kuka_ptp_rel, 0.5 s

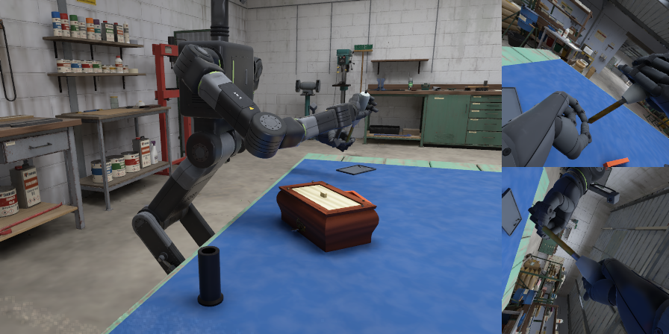R joints 54 19 -67 91 -48 11 31, 519 149 270, 79 61 -11, -56 78 29, 0, tips 18 66 115, 21 78 126, 4 42 121, -12 59 120, -28 65 109. L joints -15 12 3 124 38 -35 55, 431 172 146, 52 -80 -31, -84 -55 0, 0, tips 17 -41 106, 19 -53 107, 6 -45 63, -10 -43 56, -22 -42 51. Torso joints 313. Base. Camera 593 -1248 401, -35 91 -24, 93 36 -1

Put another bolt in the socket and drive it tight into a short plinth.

R: PTP_REL {A1 0.08, A2 0.03, A3 -0.07, A4 0.04, A5 0.01, A6 -0.07, A7 0.06}
R: SET_middle({middle_x -0.2, middle_y -0.2, middle_z 0.0})
L: PTP_REL {A1 0.73, A2 0.41, A3 -0.73, A4 0.90, A5 -2.12, A6 -0.91, A7 2.59}
L: GRIP(0.4)
